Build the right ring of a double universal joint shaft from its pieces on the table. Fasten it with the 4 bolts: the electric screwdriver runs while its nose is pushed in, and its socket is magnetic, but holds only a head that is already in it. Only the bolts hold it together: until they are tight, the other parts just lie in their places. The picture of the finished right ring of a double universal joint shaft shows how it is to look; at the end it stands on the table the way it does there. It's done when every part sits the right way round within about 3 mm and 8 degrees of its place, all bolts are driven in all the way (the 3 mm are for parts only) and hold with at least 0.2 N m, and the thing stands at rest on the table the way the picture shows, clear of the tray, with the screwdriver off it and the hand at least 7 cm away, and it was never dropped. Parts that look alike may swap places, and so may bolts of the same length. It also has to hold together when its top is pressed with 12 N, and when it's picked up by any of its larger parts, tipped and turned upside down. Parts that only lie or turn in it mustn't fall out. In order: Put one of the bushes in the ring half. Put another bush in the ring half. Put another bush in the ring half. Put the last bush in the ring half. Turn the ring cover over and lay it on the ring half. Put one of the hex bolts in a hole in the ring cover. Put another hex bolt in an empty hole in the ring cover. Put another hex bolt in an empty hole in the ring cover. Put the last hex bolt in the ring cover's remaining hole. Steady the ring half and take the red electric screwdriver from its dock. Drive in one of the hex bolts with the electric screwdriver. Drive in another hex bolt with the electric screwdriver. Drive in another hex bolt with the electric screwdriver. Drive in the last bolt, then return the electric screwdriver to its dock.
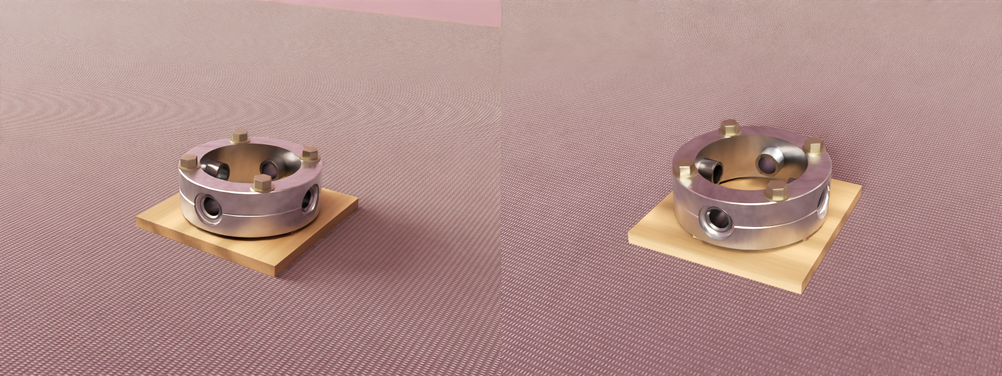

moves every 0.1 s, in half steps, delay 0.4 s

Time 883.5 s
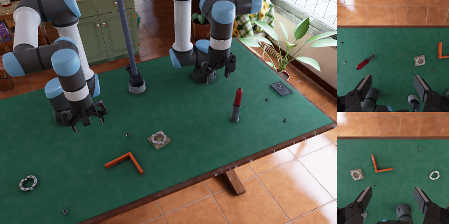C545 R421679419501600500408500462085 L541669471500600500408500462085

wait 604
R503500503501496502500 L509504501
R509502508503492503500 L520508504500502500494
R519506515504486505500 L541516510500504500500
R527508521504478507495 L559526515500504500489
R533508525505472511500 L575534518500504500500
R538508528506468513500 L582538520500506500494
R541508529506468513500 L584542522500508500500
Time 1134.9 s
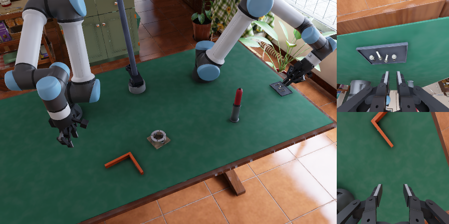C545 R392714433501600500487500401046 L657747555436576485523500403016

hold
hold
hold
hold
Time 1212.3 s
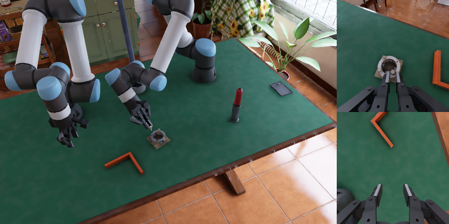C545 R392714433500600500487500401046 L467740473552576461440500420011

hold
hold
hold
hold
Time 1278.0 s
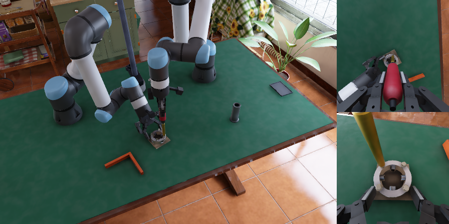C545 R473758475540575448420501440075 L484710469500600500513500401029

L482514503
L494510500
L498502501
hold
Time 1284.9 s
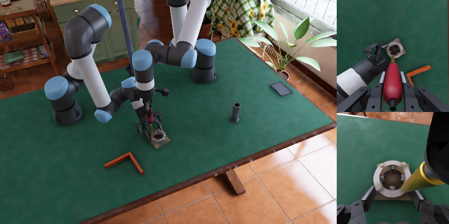C545 R473758475540575448420501440075 L469714471500600500513500401029

hold
L500512500
hold
L501512502
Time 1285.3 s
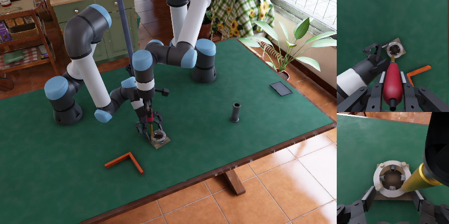C545 R473758475540575448420501440075 L469715471500600500513500401029

hold
hold
hold
hold
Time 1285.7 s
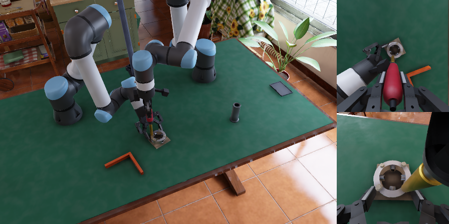C545 R473758475540575448420501440075 L469715471500600500514500401029

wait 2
L501508502
L499502503
L499490503
L498480501
L506472505
L519464513
L534472521
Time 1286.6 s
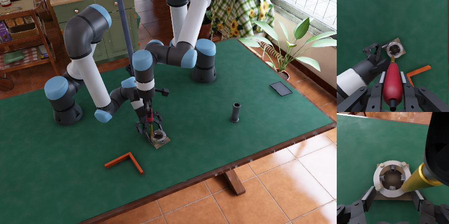C545 R473758475540575448420501440075 L469714471500600499513499401029

L543486529
L537502526
L521510514
L508512506
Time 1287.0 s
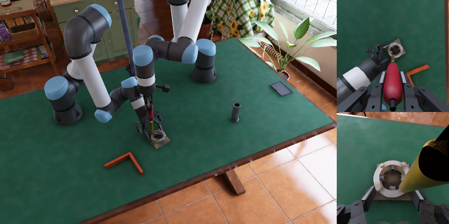C545 R473758475540575448420501440075 L471709473500600500513500401029

hold
L500500500
hold
hold
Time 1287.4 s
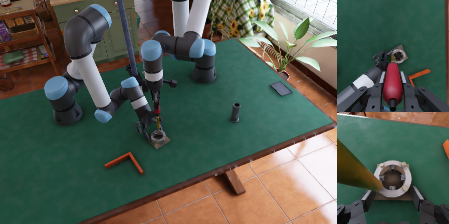C545 R473758475540575448420501440075 L478709478500600500513500401029

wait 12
L499502498
L501506497
L499508498
L500508500
L500508500
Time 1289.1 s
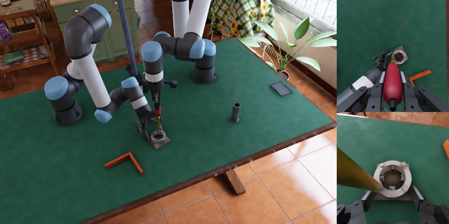C545 R473758475540575448420501440075 L478709478500600500513500401029

L500506500
L500506500
L500504500
hold
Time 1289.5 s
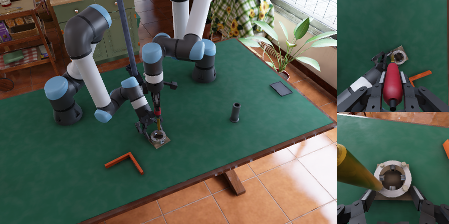C545 R473758475540575448420501440075 L478711478500600500513500401029

hold
hold
hold
hold
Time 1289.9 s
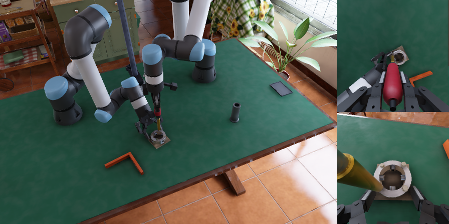C545 R473758475540575448420501440075 L478712478500600500513500401029

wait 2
L500504500
L501508502
L501510502
hold
L498506501
L498508501
hold
L501508502
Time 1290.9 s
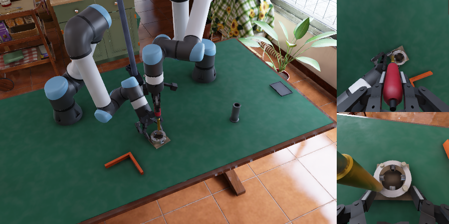C545 R473758475540575448420501440075 L478713478500600500513500401029

hold
hold
L500508500
L500510500
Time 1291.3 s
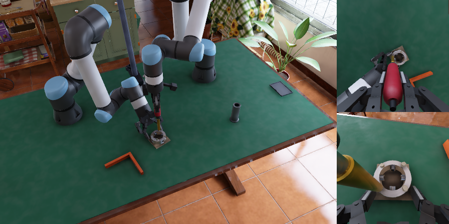C545 R473758475540575448420501440075 L478713478500600500513500401029

hold
hold
L501508502
hold
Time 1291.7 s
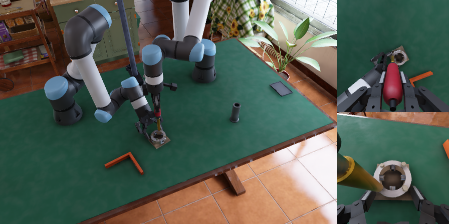C545 R473758475540575448420501440075 L478713478500600499513499401029

hold
L500510500
hold
hold
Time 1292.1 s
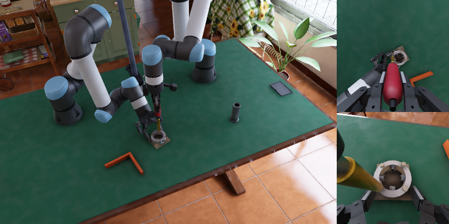C545 R473758475540575448420501440075 L478714478500600499513499401029

hold
L500510500
hold
hold
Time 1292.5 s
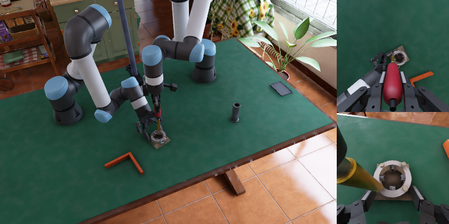C545 R473758475540575448420501440075 L478714478500600500513500401029

L499510503
hold
L500510500
hold
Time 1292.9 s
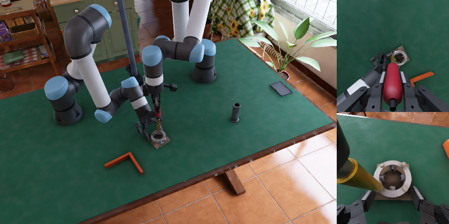C545 R473758475540575448420501440075 L478714478500600500513500401029

hold
hold
L500510500
hold
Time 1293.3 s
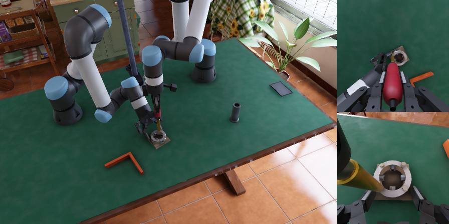C545 R473758475540575448420501440075 L478714478500600500513500401029

L501510502
L501510502
hold
L500510500
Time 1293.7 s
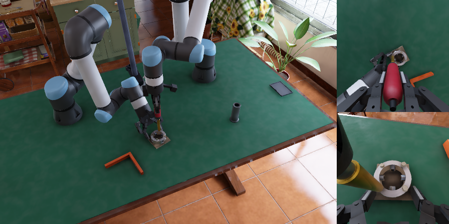C545 R473758475540575448420501440075 L478714478500600500513500401029

hold
hold
hold
hold
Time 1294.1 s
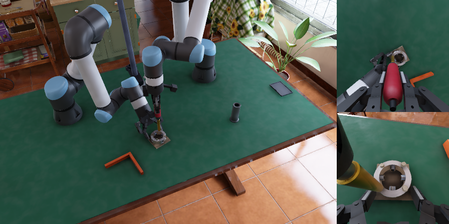C545 R473758475540575448420501440075 L478715478500600500513500401029

hold
hold
hold
hold
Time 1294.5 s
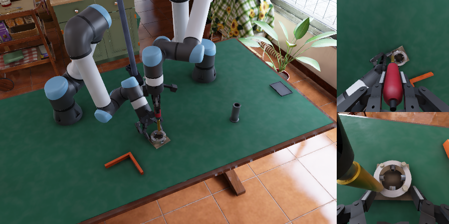C545 R473758475540575448420501440075 L478715478500600499514499401030

hold
L501500502
L501490502
L501478502
L499466498
L496464474
